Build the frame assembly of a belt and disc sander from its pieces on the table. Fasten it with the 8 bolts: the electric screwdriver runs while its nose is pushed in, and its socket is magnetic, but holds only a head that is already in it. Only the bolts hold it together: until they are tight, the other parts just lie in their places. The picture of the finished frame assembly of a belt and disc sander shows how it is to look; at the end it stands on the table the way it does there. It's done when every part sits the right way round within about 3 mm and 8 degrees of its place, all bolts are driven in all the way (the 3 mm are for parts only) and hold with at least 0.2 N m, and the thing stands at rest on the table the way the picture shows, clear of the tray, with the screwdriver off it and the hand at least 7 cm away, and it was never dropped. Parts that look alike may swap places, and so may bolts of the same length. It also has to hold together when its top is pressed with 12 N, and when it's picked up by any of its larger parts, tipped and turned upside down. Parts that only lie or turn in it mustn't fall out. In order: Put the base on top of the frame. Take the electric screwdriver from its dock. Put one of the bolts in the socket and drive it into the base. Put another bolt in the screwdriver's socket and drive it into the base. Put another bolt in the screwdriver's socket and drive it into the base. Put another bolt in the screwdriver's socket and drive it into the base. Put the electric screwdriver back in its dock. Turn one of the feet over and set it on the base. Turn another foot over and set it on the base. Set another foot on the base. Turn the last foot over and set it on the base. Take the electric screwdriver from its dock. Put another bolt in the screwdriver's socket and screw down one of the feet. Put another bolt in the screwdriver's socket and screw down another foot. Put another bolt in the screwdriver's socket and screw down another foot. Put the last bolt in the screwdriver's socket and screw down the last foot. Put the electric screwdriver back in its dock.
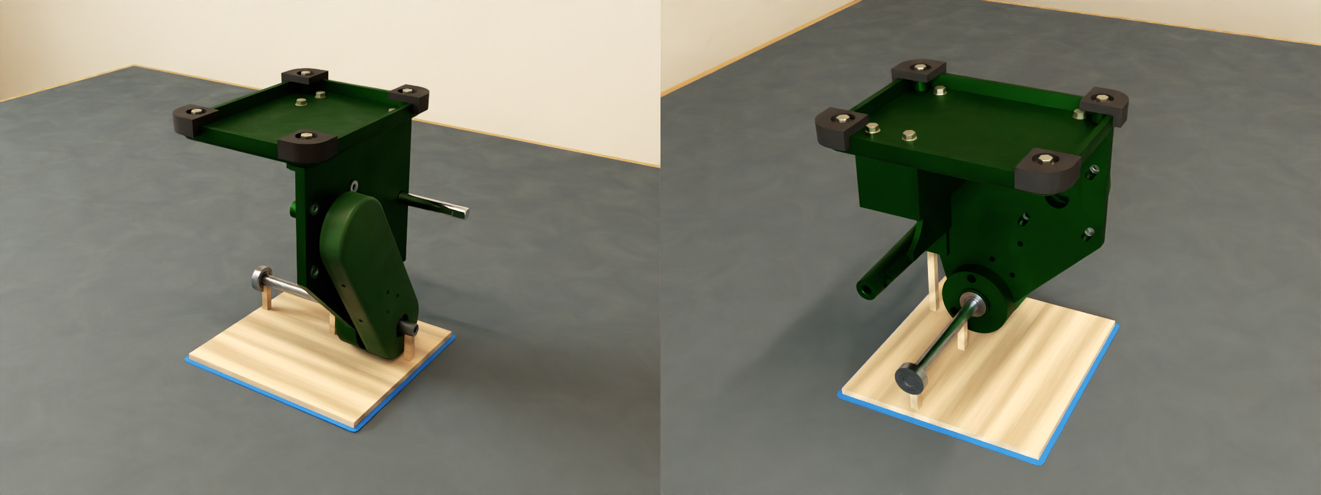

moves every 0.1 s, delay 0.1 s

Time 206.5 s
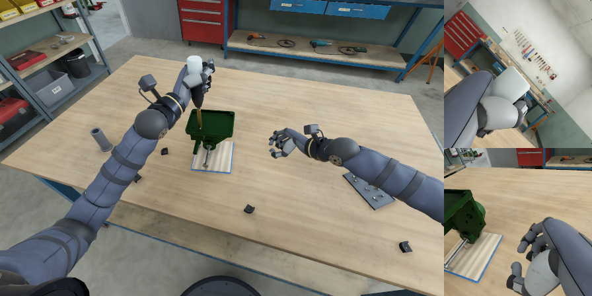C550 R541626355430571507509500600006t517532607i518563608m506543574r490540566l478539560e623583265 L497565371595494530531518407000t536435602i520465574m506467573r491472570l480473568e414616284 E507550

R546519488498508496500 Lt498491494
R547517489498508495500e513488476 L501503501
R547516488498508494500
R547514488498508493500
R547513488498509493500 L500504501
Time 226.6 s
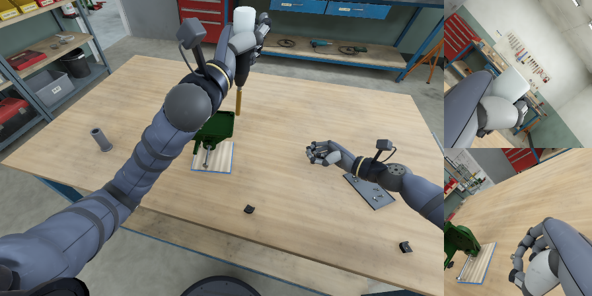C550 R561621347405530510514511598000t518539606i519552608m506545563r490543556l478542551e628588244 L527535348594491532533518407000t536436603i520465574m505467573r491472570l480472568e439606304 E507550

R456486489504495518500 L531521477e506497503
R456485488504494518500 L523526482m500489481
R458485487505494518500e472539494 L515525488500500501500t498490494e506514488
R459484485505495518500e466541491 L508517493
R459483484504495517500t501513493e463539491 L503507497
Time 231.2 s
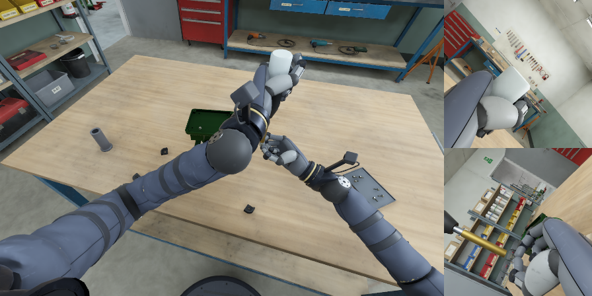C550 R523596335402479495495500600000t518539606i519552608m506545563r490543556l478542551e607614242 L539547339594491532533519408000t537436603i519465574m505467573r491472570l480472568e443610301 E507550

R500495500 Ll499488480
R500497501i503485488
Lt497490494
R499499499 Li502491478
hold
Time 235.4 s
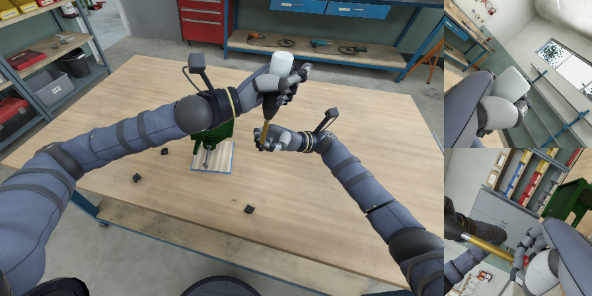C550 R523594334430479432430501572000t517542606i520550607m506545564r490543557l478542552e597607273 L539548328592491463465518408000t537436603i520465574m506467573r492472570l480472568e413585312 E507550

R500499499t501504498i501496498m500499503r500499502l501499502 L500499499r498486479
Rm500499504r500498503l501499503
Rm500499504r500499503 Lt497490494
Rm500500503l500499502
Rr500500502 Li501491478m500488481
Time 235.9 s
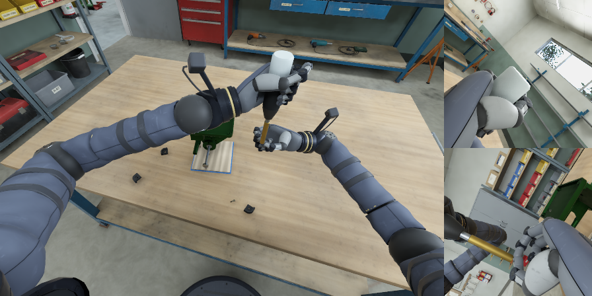C550 R523594334430479432430501572000t518541606i521550608m506544568r490541560l479540555e597607273 L539547328592492463465518408000t537436603i520465574m506467573r491472570l480472568e413585312 E507550

Rm500500501
Rm500500501 Lt497490493
hold
hold
hold
hold
Lm499488481
hold
hold
hold
Li502491478l499488481
Lt497491494
hold
Lm500488481
hold
Lt497491495l498489481
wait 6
Ll499488480
hold
hold
hold
hold
hold
Ll498489480
hold
hold
hold
Lr498486480
hold
hold
Li501491478m500488482
Lt497490494
hold
hold
Ll499488480
hold
hold
Lt498490493i502491478
Rt500502498i499498498m500500501l501500501
Rt500496500i499504499m500500502r500500502l500500502
Rt500491501i498511500m500500504r500499503l501499503
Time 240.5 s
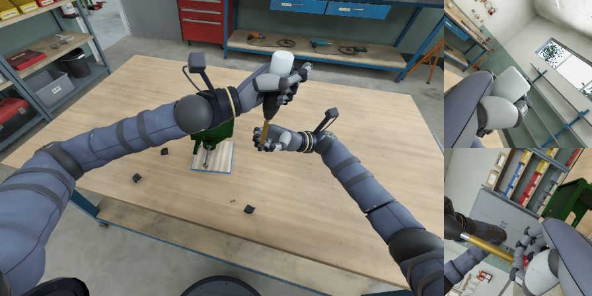C550 R523594334430479432430500572000t517541606i520550607m506544571r490541562l479540556e597607273 L539548328592492463465518408000t537435602i520465574m506467573r491472570l480472568e413584312 E507550

Rt500490502i498513501m500500502r500499503 Ll498489480
Rt500493501i498512501m500500502r500500502l500500502
Rt501496500i499505500r500500501
Ri499501500r500500501
Rt500500499i500499500
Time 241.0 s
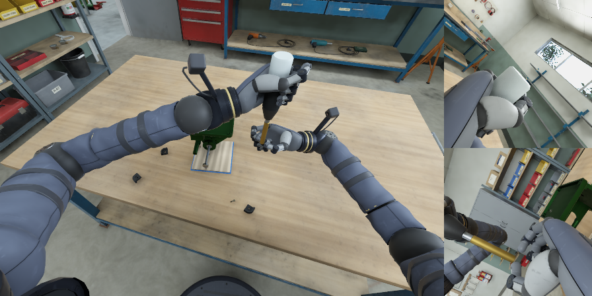C550 R523594334430479432430500572008t518531607i518564607m506544574r490541566l479539559e598607273 L539548328592491463465519408000t537435602i520465574m506467573r491472570l479472568e413585312 E507550

R501509499501501498500 Lr499486480
R504521499503502495500i500499500 Lt497490494
R507525499505504491500
R509523498507505487500 Ll499488480
R510521497508506485500
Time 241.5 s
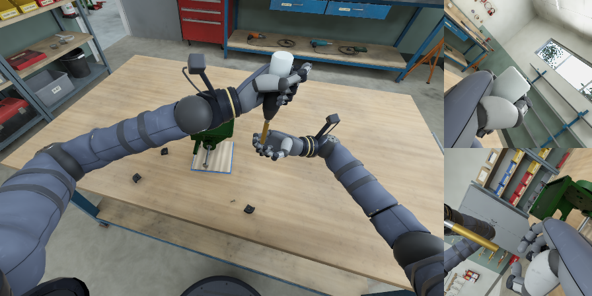C550 R526604333424493435435504576007t517531606i518563608m506544574r490540566l479539560e601607270 L539548328592491463465519408000t537435602i520465574m506467573r492472570l480472568e413585312 E507550

R510520498508506485500
R510520498508506485500
R510521498508506485500
R510521498509506485500
R509520497509507485500e517490488
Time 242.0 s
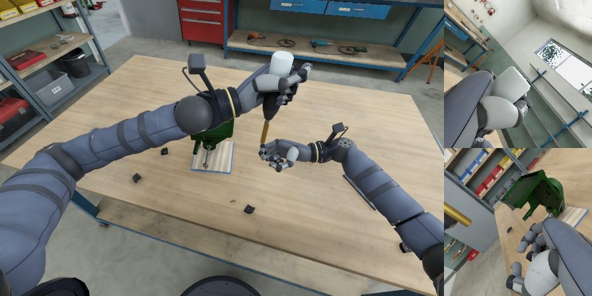C550 R531617333420525446446509584007t517531606i518563608m506544574r490540566l479539560e609603264 L539548328592491463465519408000t537435602i520465574m506467573r492472570l480472568e413585312 E507550

R508521497508507485500 Ll498489480
R507522497508506485500
R506522497508506485500 Lm499488481
R506522497508506485500 Li501491478
R507522497508506485500 Lr498486479
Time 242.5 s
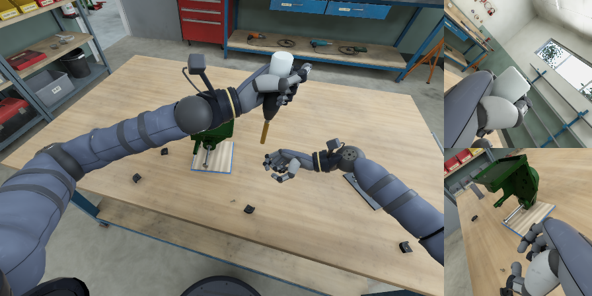C550 R535631332426555461459509591007t517531606i518563608m506544574r490540566l479539560e617599257 L539548328592491463465519408000t537435602i520465574m505467573r492472570l480472568e413585312 E507550

R507522498508506485500
R506522497508506485500 Lt497490493
R505522497509506486500
R505522498509506486500
R504522498508506486500 Lt497490494l499488480
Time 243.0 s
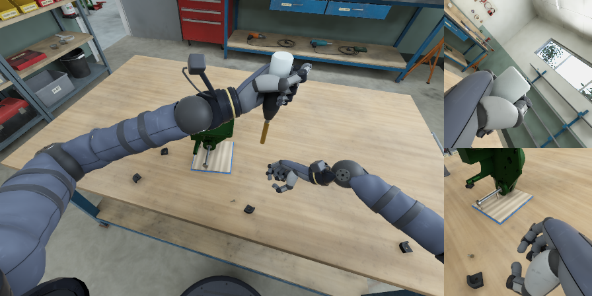C550 R539643332440576478470504595007t517531606i518563608m506544574r490540566l479539560e620596254 L539548328592491463465519408000t536435602i519465574m505467573r491472570l479472568e413585312 E507550

R503517497506505488500 Li502491478
R502511498504504492500e500502497
R501506499502502496500 Lm500488482
R501502500 Lr498486480
hold
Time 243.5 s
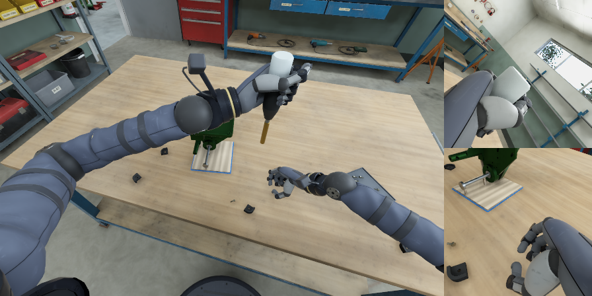C550 R541650331451586488478500597007t517531606i518563608m506544574r490540566l479539560e620597251 L539548328592491463465519408000t536435602i520465574m505467573r491472570l480472568e413585312 E507550

hold
hold
hold
hold
Ll498489480
hold
hold
hold
Lt497490493
Ll499489480
Lm500488481
Lr499486480
hold
hold
hold
hold
Lt497491494l499489479
hold
hold
hold
hold
Lt497491495
hold
hold
Ll499488480
hold
hold
Lr498486480
hold
Lm500488482l498489480
hold
hold
hold
hold
hold
Ll499488480
hold
hold
Lt498491494
hold
hold
hold
hold
hold
hold
hold
hold
Lt497491494
hold
hold
hold
hold
Lt497491495l498489480
hold
hold
hold
hold
hold
hold
Ll499488480
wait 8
Ll498488481
Lt497490494
hold
hold
hold
Lt497490493
Lm499488481
hold
hold
Ll499489480
hold
hold
hold
hold
Lm500488481
hold
hold
hold
hold
hold
Lr499486479
Lt497491494
hold
Lm500488482
R500500500501500499500t500498500i500501500 L500495499
R499500500501498499500 L499481499
R497499499500495498500 L499466499t498491495
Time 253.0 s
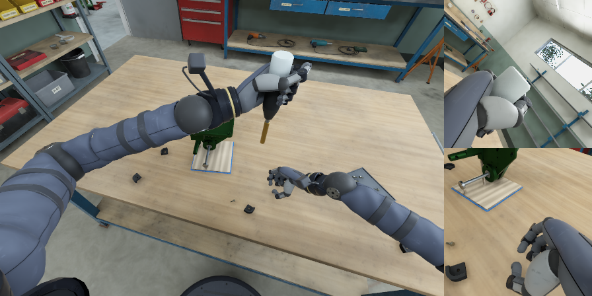C550 R541650331452587489477500597008t517531606i518563608m506544574r490540566l479539560e620597252 L539546328592491463465518408000t536435602i520465574m506467573r492472570l480472568e413583313 E507550

R496499499501492496500 L500459499
R494499498501488495500 L500462499
R493498499501485494500 L500478499l498489480
R492498499501484494500 L500493500
R491498499502483494500
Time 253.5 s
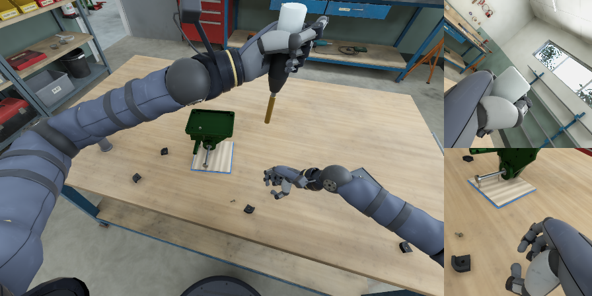C550 R538650331463591481457501590009t517530606i518564608m506544574r490540566l479539560e619595259 L539530328592491462464519408000t537435603i520465574m506467573r492472570l480472568e414572317 E507550

R491498498502482493500 Lr498486480
R492498498502482493500
R492498498502483494500
R492498499502483495500 Lt497490494l499489480
R492499499502482495500
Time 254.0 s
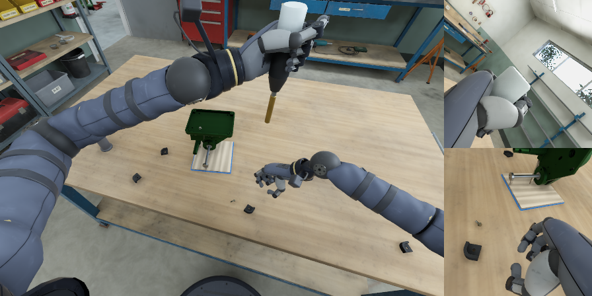C550 R535649330480595475432504574009t517530606i518564608m506544574r490540566l479539560e615594266 L539530328592491463465519408000t537435603i520465574m506467573r491472570l479472568e414572317 E507550

R492499498502482495500
R492498498503482496500
R492498498503482496500
R493498498502482496500
R492498498502482496500 Lt497490493
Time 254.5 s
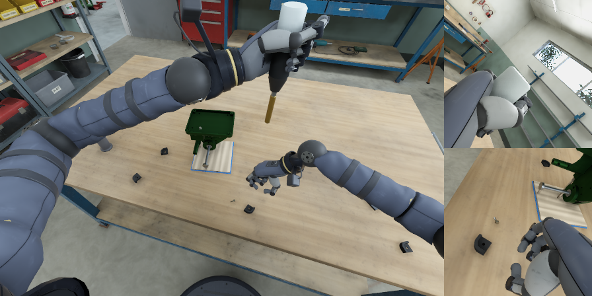C550 R531649329498597476410509543009t517530606i518564608m506544574r490540566l479539560e609593276 L539530328592491463465519408000t537435603i520465574m506467573r491472570l480472568e414572317 E507550

R492498497502482496500
R493498497503482497500
R494498497503483497500
R494498498502482497500
R493498498502482497500e488494515
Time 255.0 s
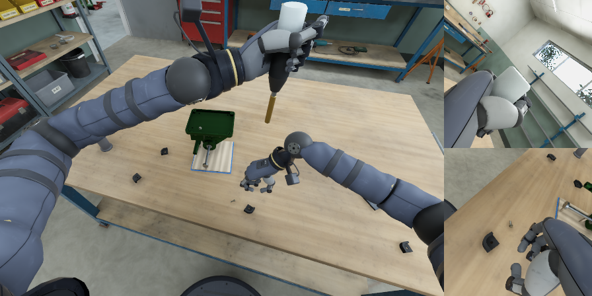C550 R528648328512598483402514511009t517530606i518564608m506544574r490540566l479539560e602592283 L539530328592491463465519408000t537435602i520465574m506467573r491472570l480472568e414572317 E507550

R493498498502482497500 L499499499
R493499497502482498500
R493499497502482498500
R494499497502482498500
R494498498501481498500
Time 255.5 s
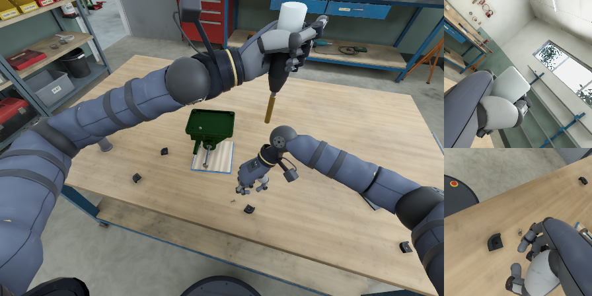C550 R525647327520597491404518480009t517530606i518564608m506544574r490540566l479539560e597591289 L539530328592491463465519408000t537435602i520465574m506467573r491472570l480472568e414572317 E507550

R494499497501481498500
R493499497501482498500
R494498497501482498500
R494498497501482498500
R494499497501482498500
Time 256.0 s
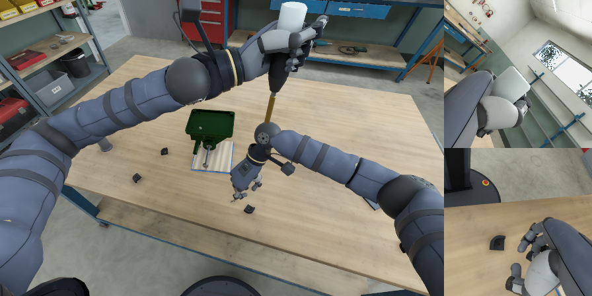C550 R521647326525597503419523445009t517530606i518564608m506544574r490540566l479539560e589589295 L539530328592491463465519408000t537435602i520465574m506467573r491472570l480472568e414572317 E507550

R494499498500481498500
R494499498500481498500
R494499497500482499500 Lt496491494
R494500497500482499500e487494508
R494500497499482498500
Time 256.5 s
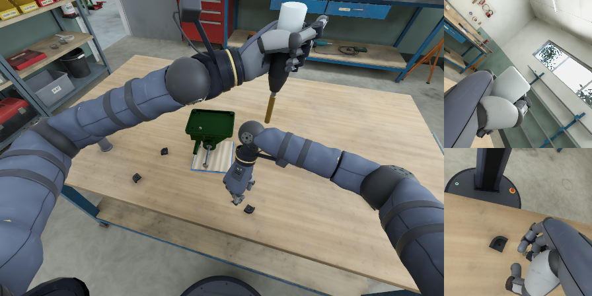C550 R518646325526596512442525423009t517530606i518564608m506544574r490540566l479539560e582587299 L539530328592491463465519408000t537435602i520465574m506467573r491472570l480472568e414572317 E507550

R494499497499482498500 Lt497491495
R494499498499482498500
R495500498498482498500
R494500497498481498500 Ll499489479
R494500497498481498500
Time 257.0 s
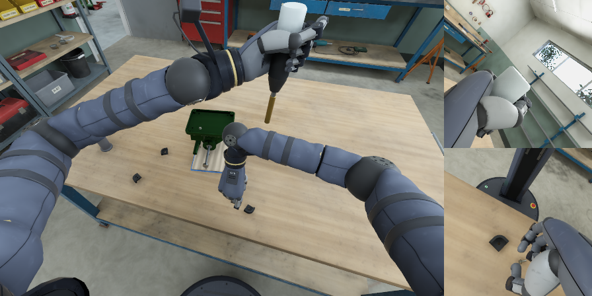C550 R515646324523596519477524406009t517530606i518564608m506544574r490540566l479539560e572585303 L539530328592491463465519408000t536435603i520465574m506467573r491472570l480472568e414572317 E507550

R494500498497482498500
R494500498497482498500
R493500498497482498500
R493500498496482498500e482489507
R494501498495483497500e481485508
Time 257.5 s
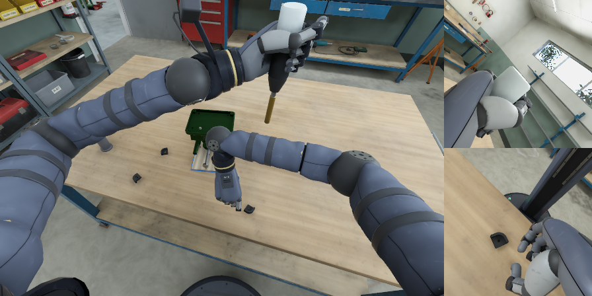C550 R512646323520596521509520402009t517530606i518564608m506544574r490540566l479539560e565583305 L539530328592491463465519408000t536435603i520465574m506467573r491472570l480473568e414572317 E507550

R494501498495483497500
R494501498495483497500 Ll499488480
R494501499495483497500 Lt498491494
R494502498494482497500
R494503498494483497500
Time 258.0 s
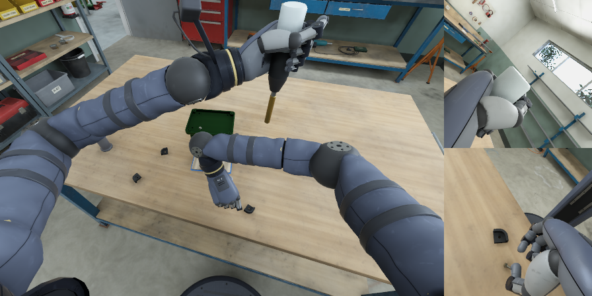C550 R508647323518597518541509409009t517530606i518564608m506544574r490540566l479539560e555579307 L539530328592491463465519408000t536435603i520465574m506467573r491472570l480472568e414572317 E507550

R494506499496486497500
R496510499497490497500
R498512499498494499500e491510495
R499511499 Ll498489480
hold
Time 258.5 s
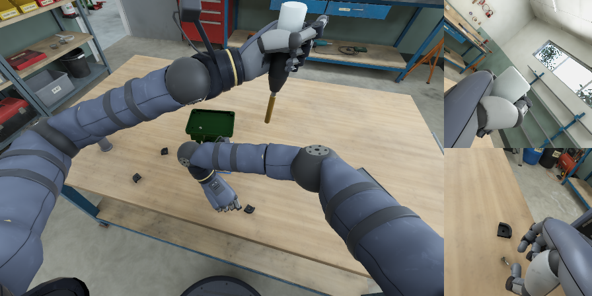C550 R506652322519597514562499421009t517530606i518564608m506544574r490540566l479539560e546583305 L539530328592491463465519408000t537435602i520465574m506467573r491472570l480472568e414572317 E507550

R500501500
R500500500 Lm499488481
hold
Lt497491494l499488480
hold
hold
hold
Lm500488481
hold
Lt497491495
hold
hold
hold
hold
hold
hold
hold
Lm500488482
hold
Ll498489480
hold
hold
hold
hold
Lt497490494
hold
Ll499488480
hold
hold
Lt497490493
hold
hold
hold
hold
hold
hold
hold
hold
Ll498488481
hold
hold
hold
Lt497491494
hold
hold
hold
Ll499489480
hold
Lt497491495
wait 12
Lt498491494
hold
hold
Li501491478
hold
Lt497491494l498489480
hold
hold
hold
hold
Li502491478
Lt497491495l499488480
hold
hold
hold
Lm500488481
hold
hold
hold
hold
hold
R500499500501501499500i500501500 Ll498489480
